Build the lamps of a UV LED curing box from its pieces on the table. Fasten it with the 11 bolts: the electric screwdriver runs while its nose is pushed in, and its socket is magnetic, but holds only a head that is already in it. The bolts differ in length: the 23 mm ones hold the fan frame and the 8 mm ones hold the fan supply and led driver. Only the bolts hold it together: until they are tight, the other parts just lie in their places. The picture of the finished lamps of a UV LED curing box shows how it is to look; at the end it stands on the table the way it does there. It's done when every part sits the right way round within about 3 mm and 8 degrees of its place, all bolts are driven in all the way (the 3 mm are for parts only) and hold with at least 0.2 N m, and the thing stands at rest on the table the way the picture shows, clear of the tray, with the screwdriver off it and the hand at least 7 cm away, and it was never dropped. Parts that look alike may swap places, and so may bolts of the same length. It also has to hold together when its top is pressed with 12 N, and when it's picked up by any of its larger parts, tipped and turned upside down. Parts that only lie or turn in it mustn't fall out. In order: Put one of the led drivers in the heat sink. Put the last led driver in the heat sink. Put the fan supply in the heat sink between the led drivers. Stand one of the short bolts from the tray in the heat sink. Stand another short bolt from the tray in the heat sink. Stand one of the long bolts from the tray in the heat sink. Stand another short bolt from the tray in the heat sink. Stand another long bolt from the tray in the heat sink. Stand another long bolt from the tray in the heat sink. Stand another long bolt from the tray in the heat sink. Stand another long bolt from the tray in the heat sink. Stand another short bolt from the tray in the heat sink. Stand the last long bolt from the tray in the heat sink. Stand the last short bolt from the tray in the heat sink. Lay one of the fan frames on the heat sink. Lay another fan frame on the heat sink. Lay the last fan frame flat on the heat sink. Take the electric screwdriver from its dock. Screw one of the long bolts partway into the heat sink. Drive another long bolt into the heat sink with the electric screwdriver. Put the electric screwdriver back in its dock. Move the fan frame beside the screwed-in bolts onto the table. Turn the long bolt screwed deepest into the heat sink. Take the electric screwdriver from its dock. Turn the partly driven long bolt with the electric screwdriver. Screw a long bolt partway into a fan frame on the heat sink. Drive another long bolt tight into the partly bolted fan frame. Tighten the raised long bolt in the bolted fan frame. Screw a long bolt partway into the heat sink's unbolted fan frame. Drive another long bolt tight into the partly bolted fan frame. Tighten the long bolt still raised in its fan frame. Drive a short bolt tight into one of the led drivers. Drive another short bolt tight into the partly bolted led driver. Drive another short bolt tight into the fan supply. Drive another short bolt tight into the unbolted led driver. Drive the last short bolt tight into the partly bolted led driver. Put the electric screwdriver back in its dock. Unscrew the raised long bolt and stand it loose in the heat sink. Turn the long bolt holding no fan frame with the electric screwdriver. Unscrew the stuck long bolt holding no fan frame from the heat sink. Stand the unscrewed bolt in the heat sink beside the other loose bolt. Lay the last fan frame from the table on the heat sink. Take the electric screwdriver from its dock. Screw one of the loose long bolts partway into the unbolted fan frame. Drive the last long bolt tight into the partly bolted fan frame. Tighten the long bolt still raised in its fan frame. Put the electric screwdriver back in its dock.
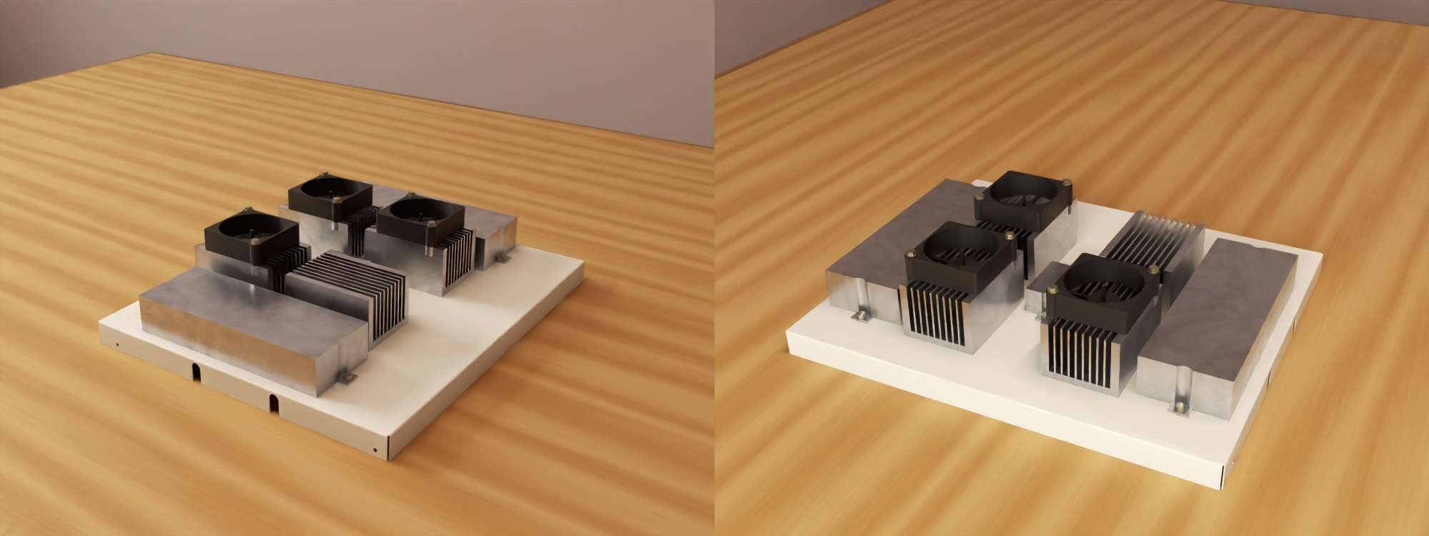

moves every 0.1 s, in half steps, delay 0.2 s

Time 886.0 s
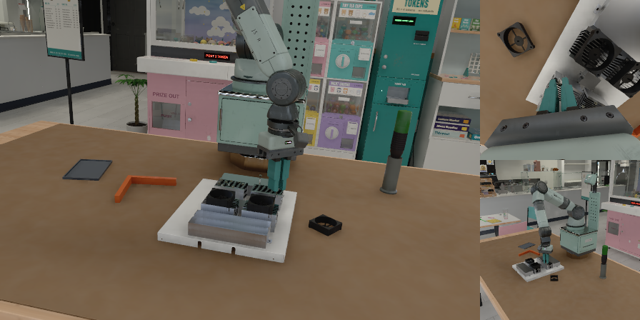C519 R526586456501600499413500451011e486461482

R500502500501568502500e521492498
R500500500500586500500
R500500500500600500500
R500500500500608500500
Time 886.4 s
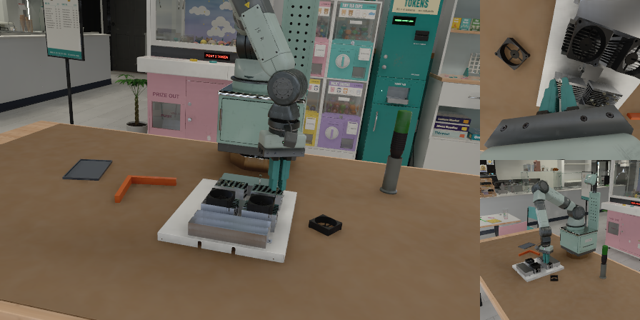C519 R526586457500600500401500489011e490459482

R500500500500606500500
R500500500500606500500
R500500500500608500500
R499500498500606500500
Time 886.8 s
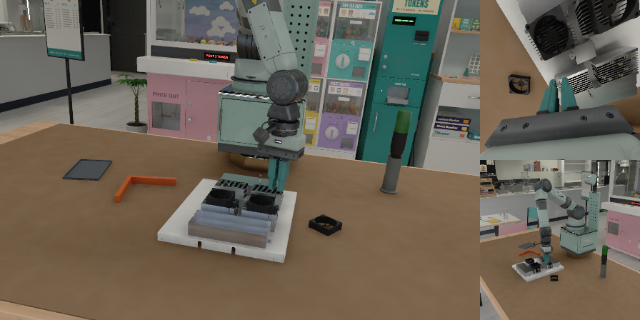C519 R526586457500600499421500561011e499455483

R500500500500608500500
R500500500501610502500
R500498500501608502500
R500500500500606500500
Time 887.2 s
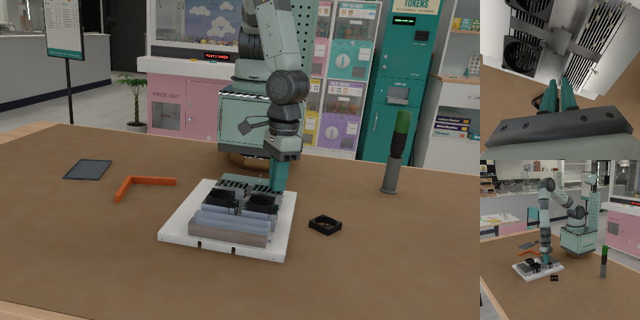C519 R526586457499600499486500599011e508453483

R500500500500608500500
R501500502500606500500
R500498500500604500500
R500500500500606500500
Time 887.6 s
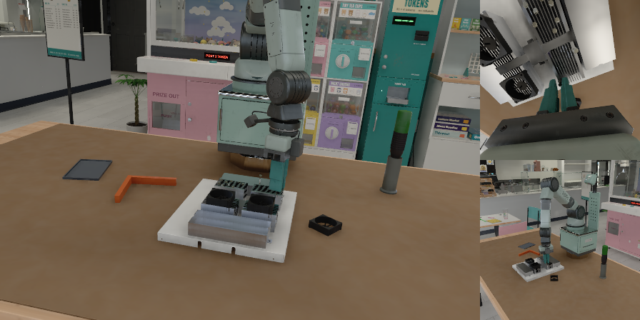C519 R526586456499600500559500581011e515452484

R500500500500604500500
R501500502500606500500
R498500501500606500500
R500500500500606500500
